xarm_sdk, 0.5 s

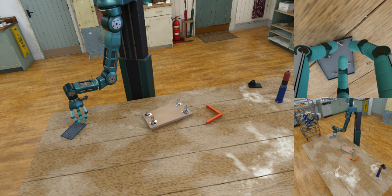R 396 -178 44, 16 19 -97, 62 74 25, 24, tips 0 -20 152, 17 10 153, -18 10 153. Base. Camera 1107 736 870, -72 -40 -56, -41 90 -11
arm.set_servo_cartesian([396.5, -178.4, 44.2, 165.8, 0.0, 140.2])
arm.set_gripper_position(137)
arm.move_thumb(0.0, -20.0, 152.4)
arm.move_index(17.4, 10.1, 152.6)
arm.move_middle(-17.7, 10.2, 152.5)
base.move(0.0, 0.0, 0.0)

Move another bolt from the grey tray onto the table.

arm.set_servo_cartesian([396.7, -177.7, 35.5, 165.9, 0.0, 140.3])
arm.set_gripper_position(138)
arm.move_thumb(0.0, -20.1, 152.4)
arm.move_index(17.3, 10.1, 152.6)
arm.move_middle(-18.0, 9.9, 152.5)
